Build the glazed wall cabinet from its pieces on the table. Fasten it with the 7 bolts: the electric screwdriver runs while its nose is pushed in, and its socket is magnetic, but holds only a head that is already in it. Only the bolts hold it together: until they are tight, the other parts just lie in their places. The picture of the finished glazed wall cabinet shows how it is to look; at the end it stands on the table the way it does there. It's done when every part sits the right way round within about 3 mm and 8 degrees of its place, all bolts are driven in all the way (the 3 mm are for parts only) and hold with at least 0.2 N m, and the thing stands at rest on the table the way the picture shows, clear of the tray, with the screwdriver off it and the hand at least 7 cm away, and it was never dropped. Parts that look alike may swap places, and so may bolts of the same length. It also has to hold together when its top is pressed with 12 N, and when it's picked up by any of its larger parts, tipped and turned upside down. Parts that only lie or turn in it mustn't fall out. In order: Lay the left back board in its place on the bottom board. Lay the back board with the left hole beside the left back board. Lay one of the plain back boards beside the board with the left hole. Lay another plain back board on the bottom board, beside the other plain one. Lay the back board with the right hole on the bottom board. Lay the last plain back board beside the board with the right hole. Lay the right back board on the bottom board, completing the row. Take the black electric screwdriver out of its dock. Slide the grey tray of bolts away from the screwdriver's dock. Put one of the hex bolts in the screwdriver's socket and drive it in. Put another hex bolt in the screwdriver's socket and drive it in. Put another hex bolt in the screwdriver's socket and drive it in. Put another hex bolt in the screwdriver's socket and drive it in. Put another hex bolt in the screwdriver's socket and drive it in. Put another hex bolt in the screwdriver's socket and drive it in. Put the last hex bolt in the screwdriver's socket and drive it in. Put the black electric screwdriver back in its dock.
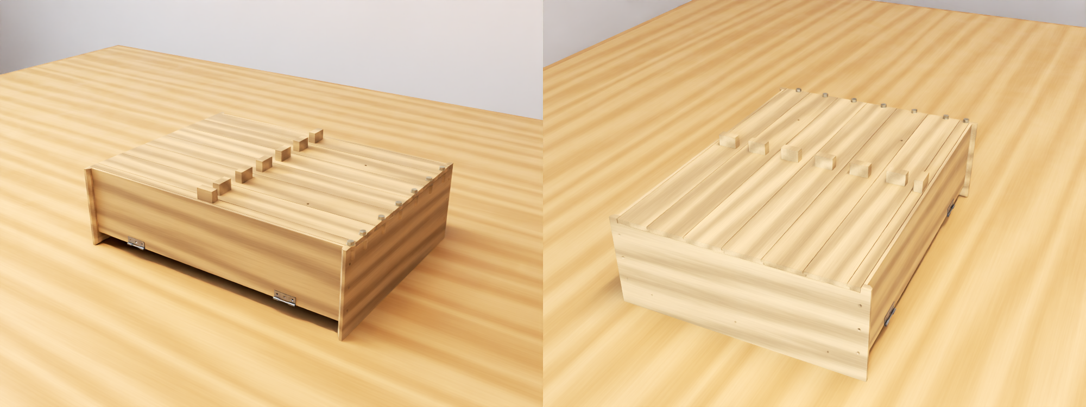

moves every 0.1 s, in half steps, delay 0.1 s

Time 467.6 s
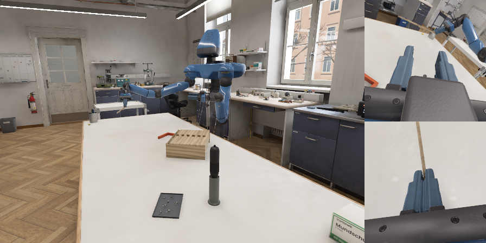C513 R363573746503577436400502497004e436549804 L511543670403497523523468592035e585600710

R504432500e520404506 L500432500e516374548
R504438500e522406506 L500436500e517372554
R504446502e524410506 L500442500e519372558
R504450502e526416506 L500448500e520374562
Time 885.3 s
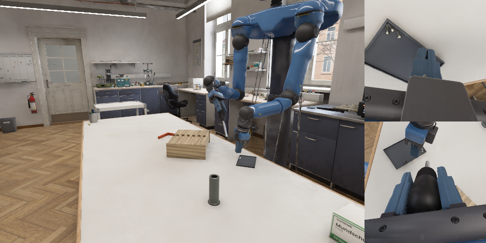C513 R557558560525572435427470439036e601543645 L573610531490596525472473592001e649539552

L481482506527442491500
L483482506529442489500
L484482504530444485500
L485484505530446481500
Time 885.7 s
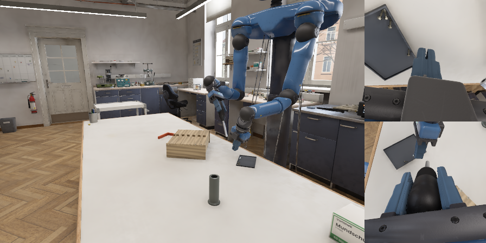C513 R557558560525572435427470439036e601543645 L569606533484591538433462563001e646538549

L483482506530446479500
L483482506532446479500
L483482506532448477500
L484482504533452473500
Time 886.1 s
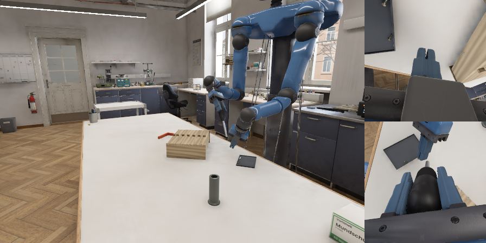C513 R557558560525572435427470439036e601543645 L565603534480583552409465521001e643536545

L484482504533454471500
L484482504533456471500
L485486505529464475500
L492488503522476482500
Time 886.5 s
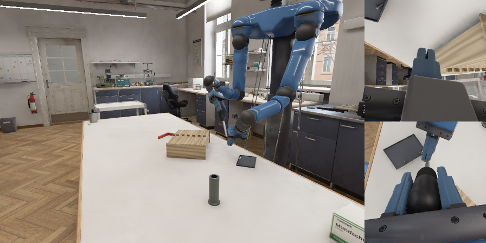C513 R557558560525572435427470439036e601543645 L562599535477573564403486482001e638533540

L496492502511486489500
hold
hold
hold
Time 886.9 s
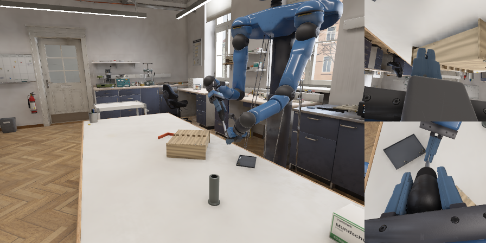C513 R557558560525572435427470439036e601543645 L561598535476570567404494473001e637532539

hold
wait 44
R500502498
R501510494
R503512492
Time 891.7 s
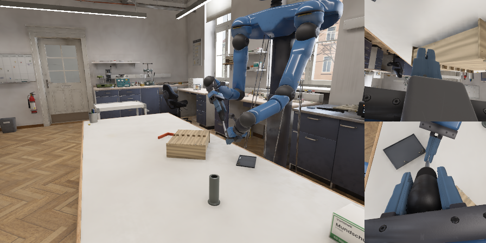C513 R557560559525572435427470439036e601543645 L561598535476570567404494473001e637532539

R501512492 L500498500
R501508494
R500504496
R502502498
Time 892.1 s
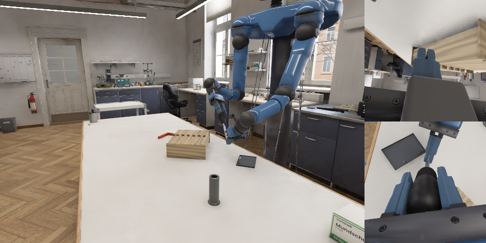C513 R557562557525572435427470439036e601543645 L561598535477571567404494473001e637532539

hold
R502502500501510492500 L500496502502500500500
R502502498504524484500
R500502498504530478500
